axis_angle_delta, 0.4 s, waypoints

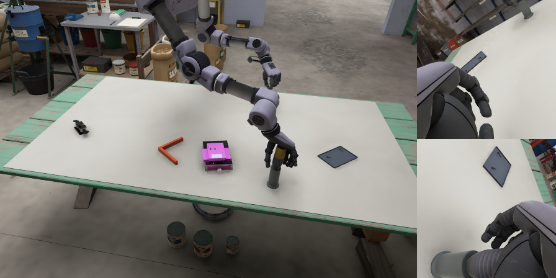R 629 -294 108, 9 -30 -95, 65 74 -17, 66, tips 14 6 124, 24 87 125, 5 87 125, -14 87 122, -37 88 110. L 419 269 121, 13 -11 -98, -75 63 -18, 0, tips 15 -35 108, 22 -58 109, 5 -43 74, -11 -40 66, -27 -38 59. Base. Camera 782 -1186 827, -36 73 -58, 89 45 1

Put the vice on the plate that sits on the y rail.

right position: -0.1 0.0 0.8; gripper: 6.6; thumb: 0.0 0.0 0.0; index: 0.0 0.0 0.0; middle: 0.0 0.1 0.0; ring: 0.0 0.0 0.0; little: 0.0 0.0 0.0
left position: 0.0 0.0 0.0; gripper: 0.0; thumb: 0.0 -0.1 0.0; index: 0.0 0.1 0.0; middle: 0.0 0.0 -0.1; ring: 0.0 0.0 0.0; little: 0.0 0.0 0.0
base: 0.0 0.0 0.0
